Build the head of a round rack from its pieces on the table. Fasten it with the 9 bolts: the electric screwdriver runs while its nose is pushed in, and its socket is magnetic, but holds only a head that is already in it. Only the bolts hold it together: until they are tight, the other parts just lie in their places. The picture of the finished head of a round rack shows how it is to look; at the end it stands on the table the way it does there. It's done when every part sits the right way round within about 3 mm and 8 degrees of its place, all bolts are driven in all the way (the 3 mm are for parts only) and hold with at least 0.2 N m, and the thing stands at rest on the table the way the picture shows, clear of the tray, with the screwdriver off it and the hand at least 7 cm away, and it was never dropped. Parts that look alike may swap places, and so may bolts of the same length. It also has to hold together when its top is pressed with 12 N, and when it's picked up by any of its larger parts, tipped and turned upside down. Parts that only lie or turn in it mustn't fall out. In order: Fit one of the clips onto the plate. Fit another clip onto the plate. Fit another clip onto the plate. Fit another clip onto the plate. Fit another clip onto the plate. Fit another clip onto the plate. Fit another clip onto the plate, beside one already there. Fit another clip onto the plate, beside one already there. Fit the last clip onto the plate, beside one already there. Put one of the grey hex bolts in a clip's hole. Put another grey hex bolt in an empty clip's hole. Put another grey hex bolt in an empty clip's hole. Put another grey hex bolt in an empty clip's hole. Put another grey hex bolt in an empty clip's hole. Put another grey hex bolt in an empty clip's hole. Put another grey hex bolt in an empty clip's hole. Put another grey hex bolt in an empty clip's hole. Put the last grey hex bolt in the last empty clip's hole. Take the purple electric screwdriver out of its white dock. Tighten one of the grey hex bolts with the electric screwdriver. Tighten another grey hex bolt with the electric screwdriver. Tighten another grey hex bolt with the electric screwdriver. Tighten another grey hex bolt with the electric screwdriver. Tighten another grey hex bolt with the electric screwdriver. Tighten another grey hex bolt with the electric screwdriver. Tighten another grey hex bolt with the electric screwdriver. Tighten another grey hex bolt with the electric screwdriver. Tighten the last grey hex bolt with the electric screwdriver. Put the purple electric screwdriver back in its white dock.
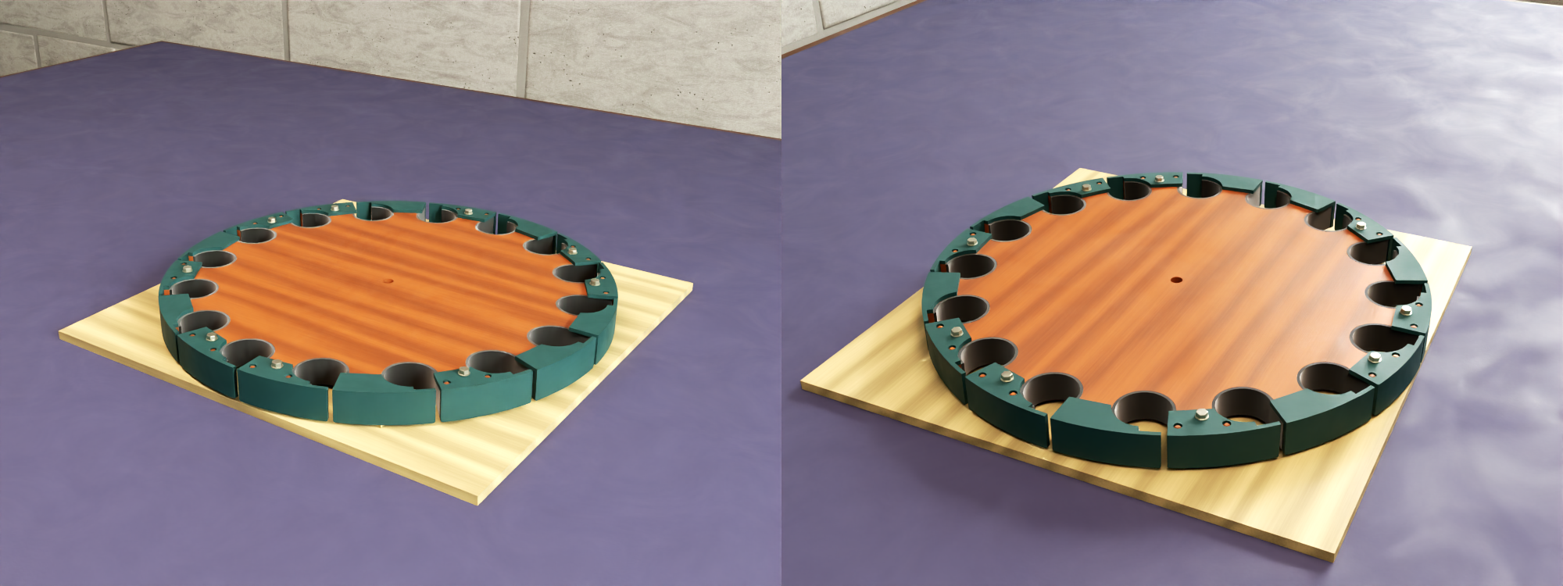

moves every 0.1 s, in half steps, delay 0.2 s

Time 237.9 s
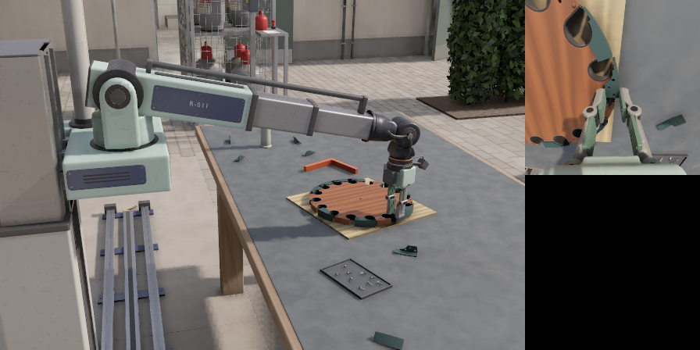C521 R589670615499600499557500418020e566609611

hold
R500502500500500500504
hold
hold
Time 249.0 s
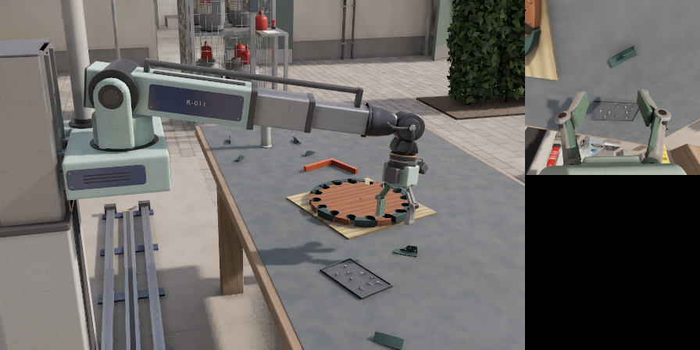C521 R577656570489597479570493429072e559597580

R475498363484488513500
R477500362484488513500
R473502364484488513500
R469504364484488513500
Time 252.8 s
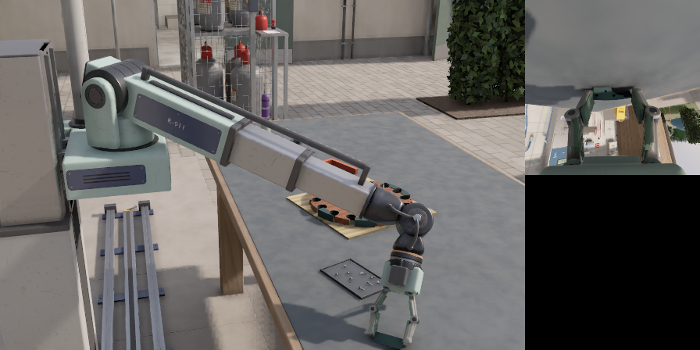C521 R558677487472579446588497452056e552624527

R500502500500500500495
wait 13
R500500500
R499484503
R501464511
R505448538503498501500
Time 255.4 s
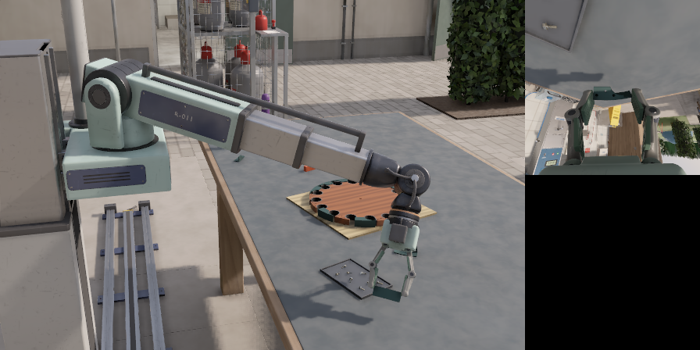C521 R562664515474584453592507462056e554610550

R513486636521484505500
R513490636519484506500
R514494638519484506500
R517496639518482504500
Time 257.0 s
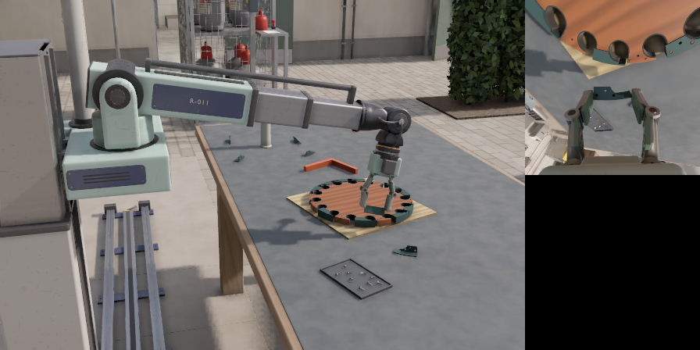C521 R573659607481596480598521508056e560601616

R512500637518482499500
R510502643518482499500
R509506646518482499500
R509506646517482498500
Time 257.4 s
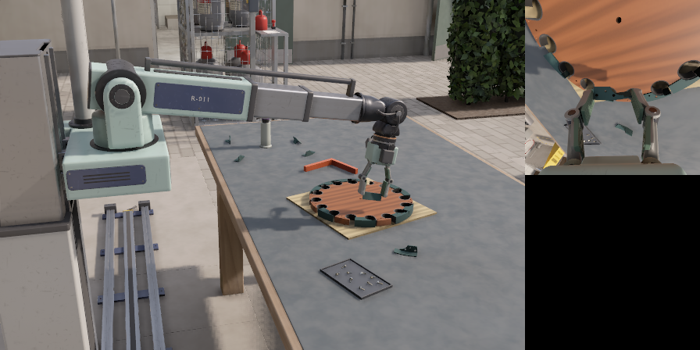C521 R575659629483598487596519520056e562600632

R511508640517482498500
R512506637517480498500
R513506636519480497500
R515510635519480497500
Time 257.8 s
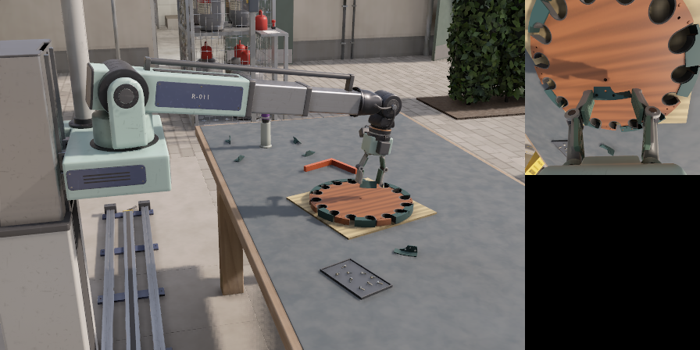C521 R577660653485599495593516532056e563601649

R512514635518480495500
R511516636518480495500
R507514638518480495500
R505516639518480495500
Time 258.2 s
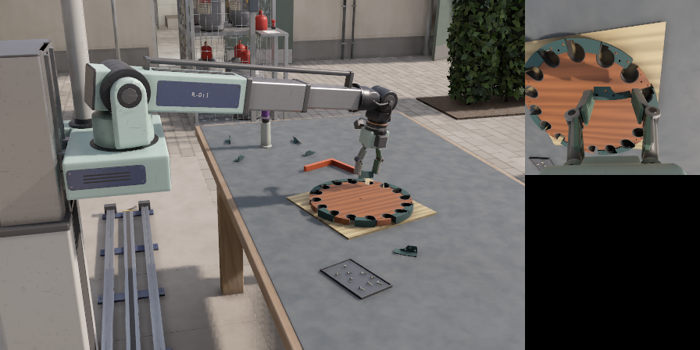C521 R579662675488599503589510544056e565602665

R505522639516482496500
R503528631513484495500
R501534614510488497500
R495538583
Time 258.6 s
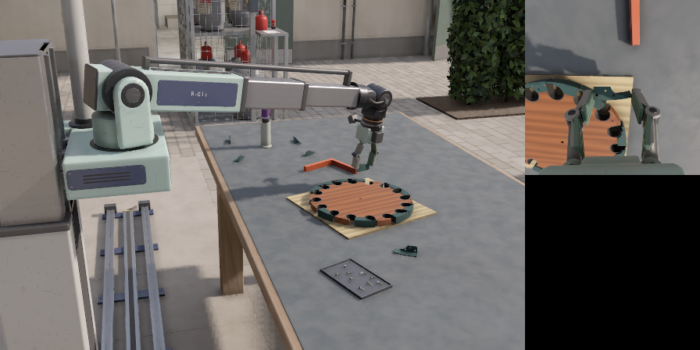C521 R580665697489599511584503554056e566606682

R491538555504496498500
R492530527
R495516512502500499500
hold
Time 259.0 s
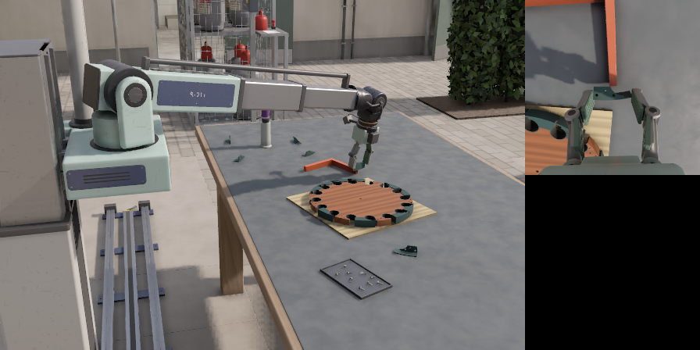C521 R580671711490599513581500558056e565611691

hold
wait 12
R500504500
R500510500498500501500
R501514502
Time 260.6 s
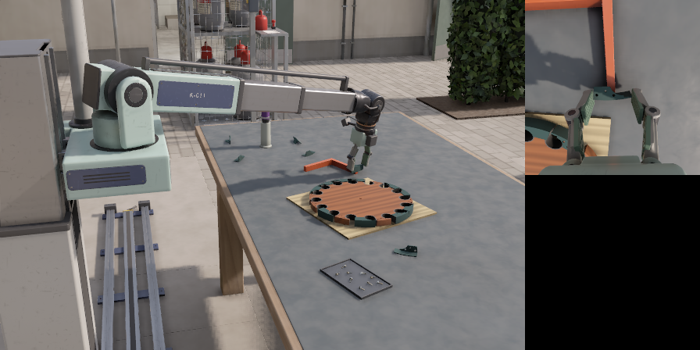C521 R579672712490599514581500558056e565612691

R499512503
R498508501
R498504501
R500502500500500500516
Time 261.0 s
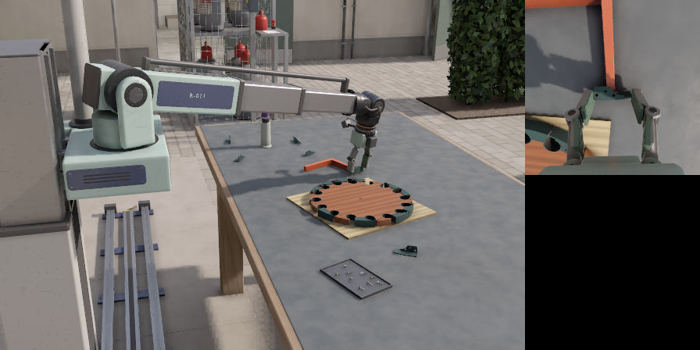C521 R579674712490599513581501558056e565614692

hold
hold
hold
hold
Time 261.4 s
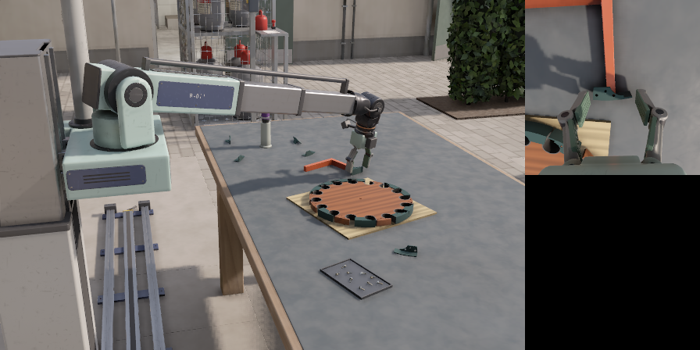C521 R579675712490599513581500558072e565614692

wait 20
R500488500
R499470498
R498460496498514501500
R496464497495536503500
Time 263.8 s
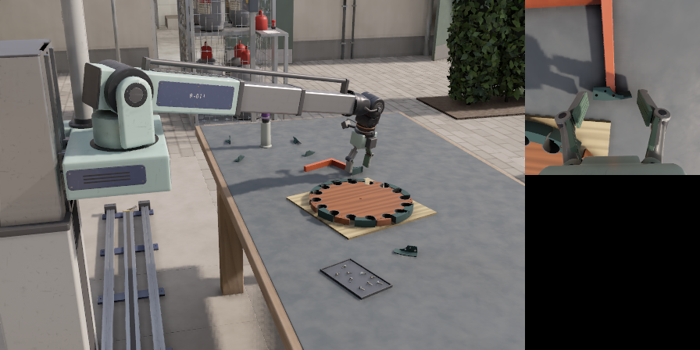C521 R579674712490599513581501558072e565612692

R494478497490556503500
R490492499487570505500
R488498500486578503500
R488500500486580503460
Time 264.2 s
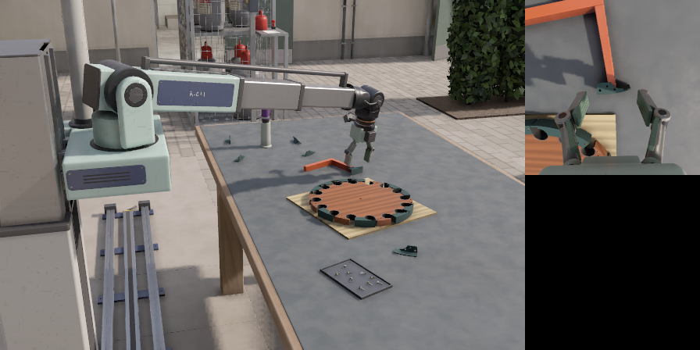C521 R578669712491599512592503540072e564608692

R489500497488582502460
R489498497489582501460
R486500496489582501460
R487502498490582499483
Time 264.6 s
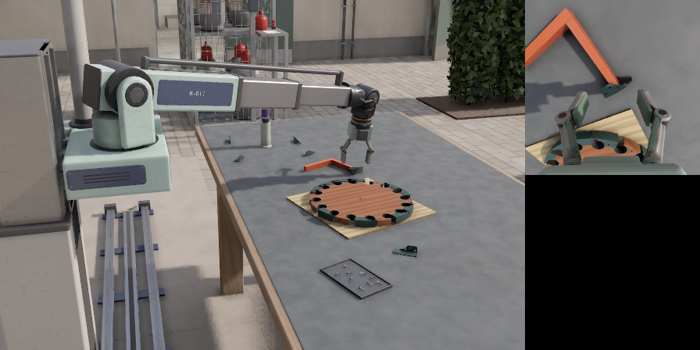C521 R576668712494600508600506495060e560608694

R487504498490582499500
R490506499490582499500
R492506498492578498500
R494506497492572498500
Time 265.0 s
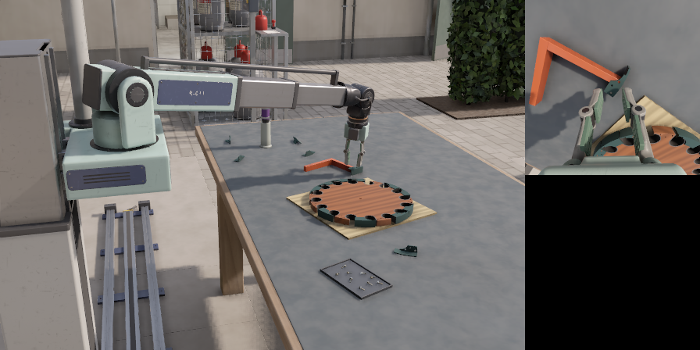C521 R574669712497600504587504450029e557608695

R494510497495558498500
R494516497496542497500
R494518497497524499500
hold
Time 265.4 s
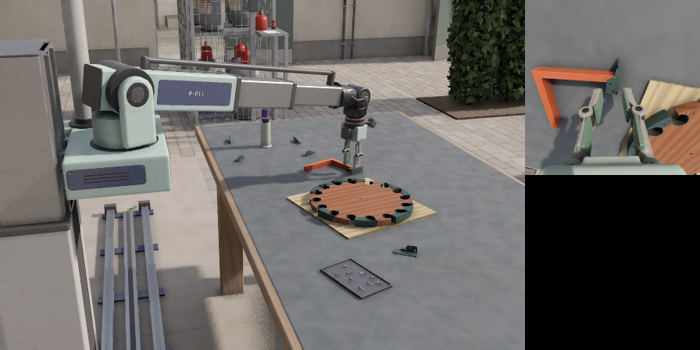C521 R573670712499600500561501421029e555609696

hold
R500502500
hold
hold
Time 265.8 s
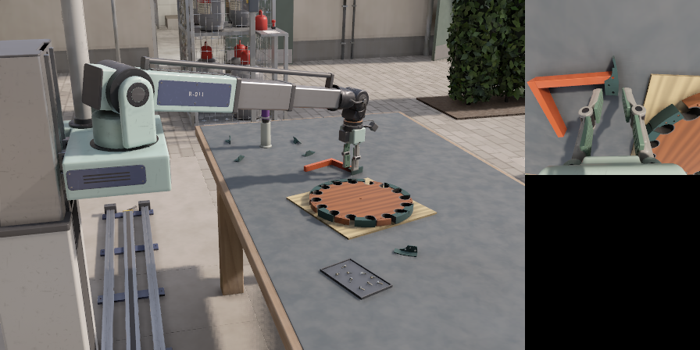C521 R573672712499600500555500416029e554611697

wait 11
R501502502502500499500
R504504503
hold
R503506501
hold
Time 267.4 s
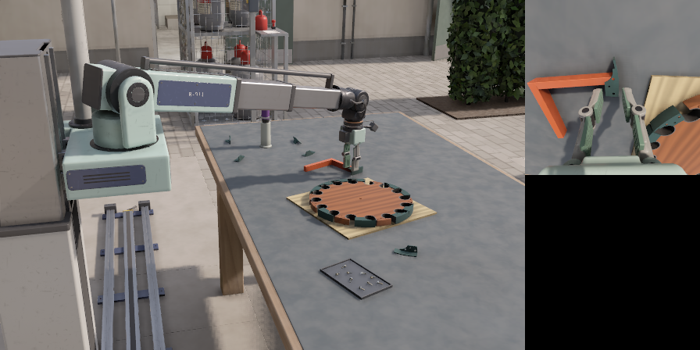C521 R573673712500600500555500416029e554611697

R500502500500500500489
hold
hold
hold
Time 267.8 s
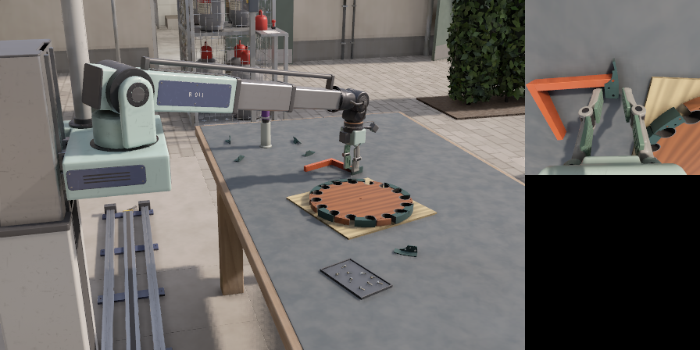C521 R573673712500600500555500416019e555611697

hold
hold
R500500500500500500497
hold
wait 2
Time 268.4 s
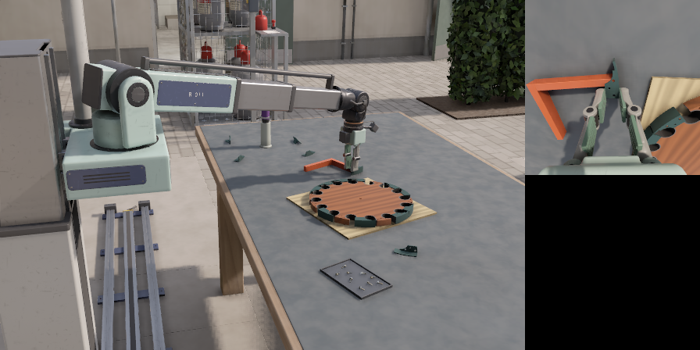C521 R573673712500600500555500416020e555611697

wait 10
R500498500
R503482496
R509462491
R518444467500492500500
R530434442500482500500
R544436414500470500500
R552446396500464500500
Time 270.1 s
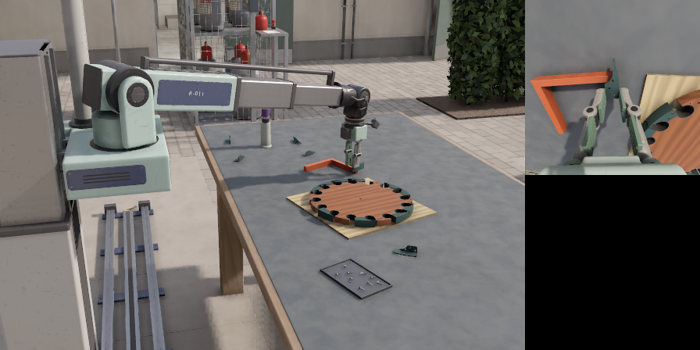C521 R575667709500600500557500418020e557605693

R560458385501462502500
R562466379501462502500
R565474378498462501500
R565480378498462501500
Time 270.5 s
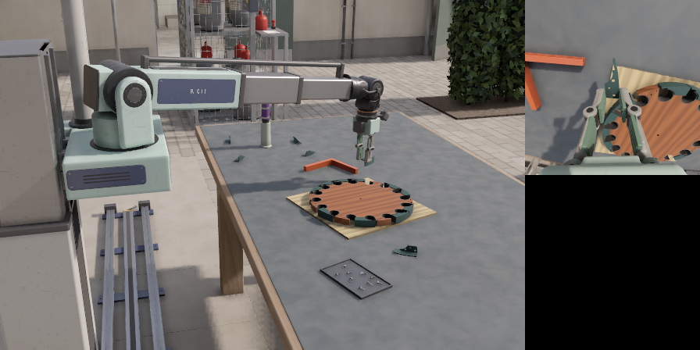C521 R583658692499600501572501430020e565597676

R565488378500462500500
R562494377500462500500
R561500373500462500500
R559504374500462500500
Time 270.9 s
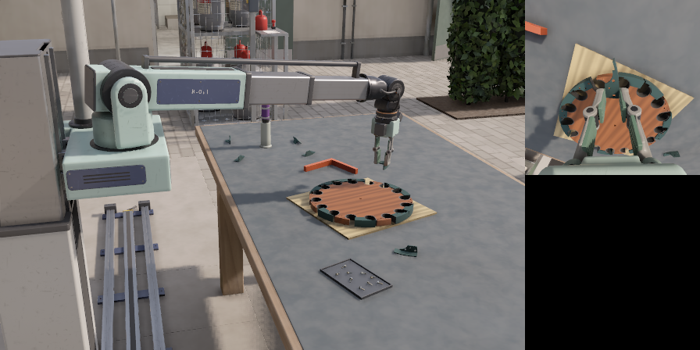C521 R594655672498600501585502448020e574595659

R558514372500460500500
R553526377500460500500
R538548395500464500500
R522566419498472501500
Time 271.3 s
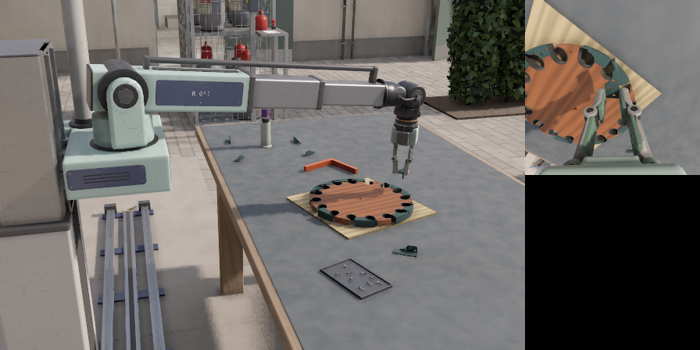C521 R603656651498600501595502468020e583597640

R505570451
R499562478
R496540493500498500500
hold
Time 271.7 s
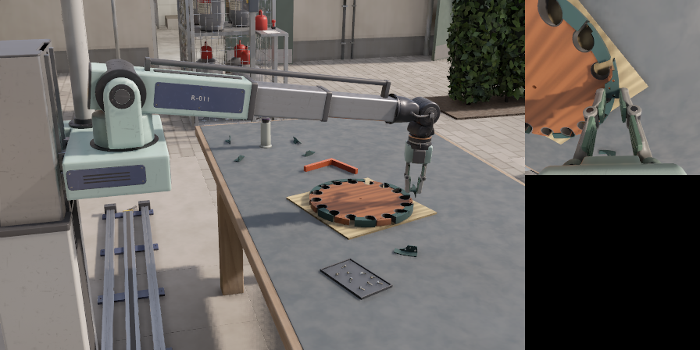C521 R607666638497600500598503482020e586606632

R500506500
hold
hold
hold
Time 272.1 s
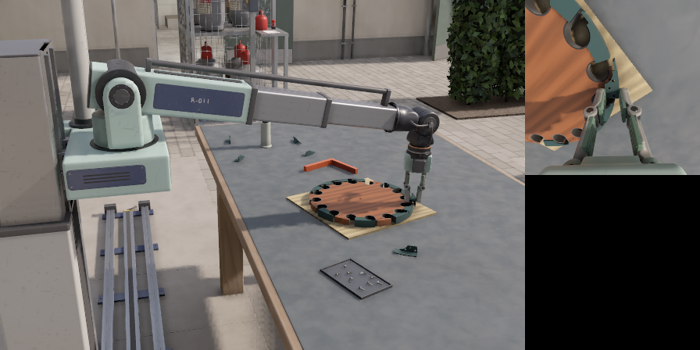C521 R607670638497600500598503483020e585608631

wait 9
R498500501
R496500500498498501500
R492502498499498503500
R492504498
R495506498
R498508501
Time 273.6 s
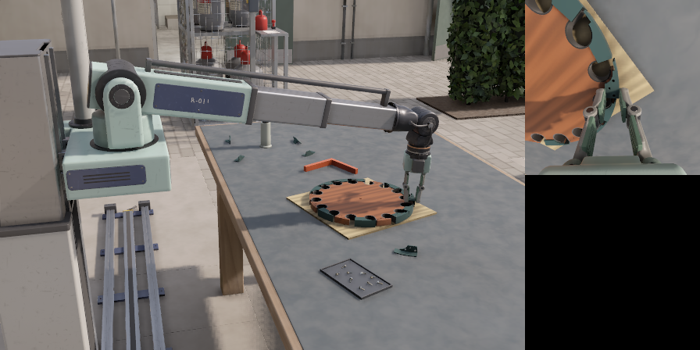C521 R606670637496600500599504484020e585609631

R498510501
hold
R500504500500500500504
hold
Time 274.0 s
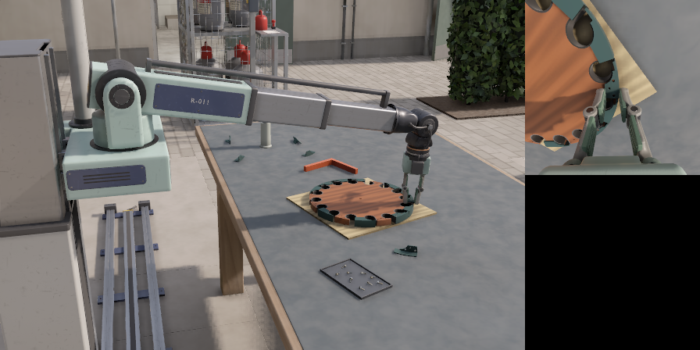C521 R605671637496600500599504484020e585610631

hold
hold
hold
hold
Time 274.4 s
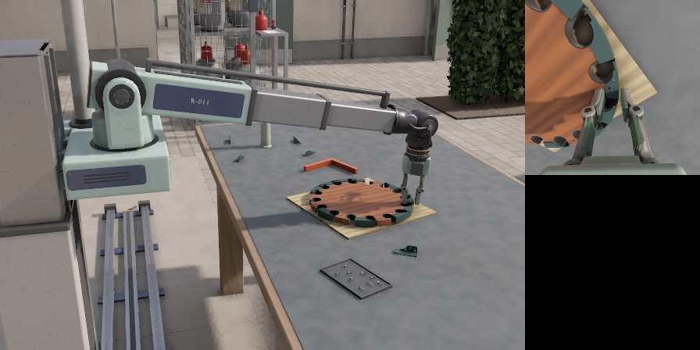C521 R605671637496600500599504484024e585610631

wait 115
R500486500
R500468500
R496450484490502503500
R490442460479504507540
R482444430465506510540
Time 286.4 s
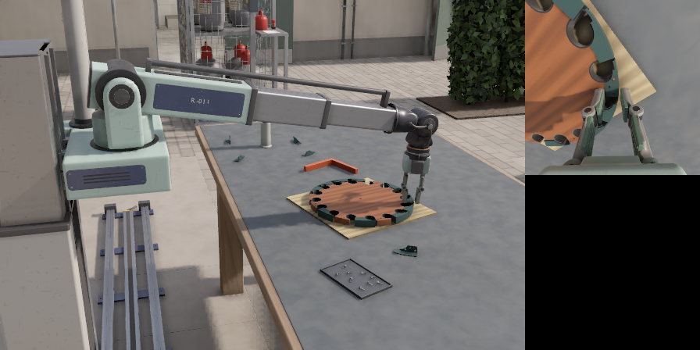C521 R605669637496600500599504484024e585607631

R475454404455508513540
R471466388450510514527
R468478383449510514500
R466488380449510514500
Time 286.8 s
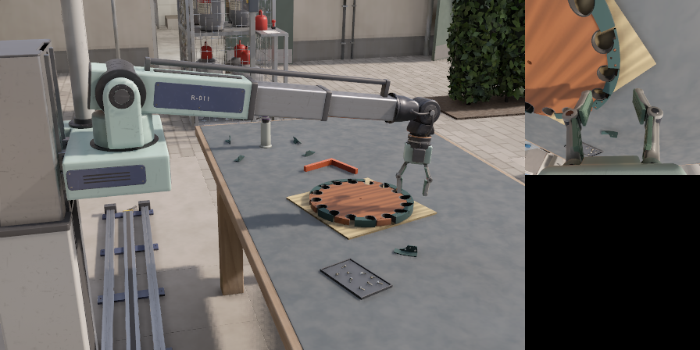C521 R602660626490598481598506479070e585601630

R465498378448510513500
R462506377448508513500
R462512377447508511500
R462522377447508511500
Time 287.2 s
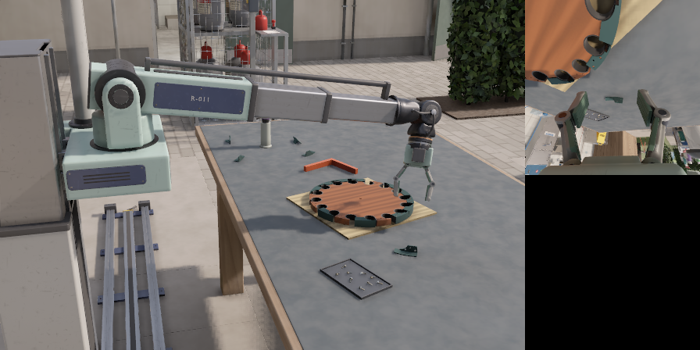C521 R597658606481587455596506472072e584605626

R467530377447508511500
R471544388448506510500
R476554406455504509500
R483558436466502505500
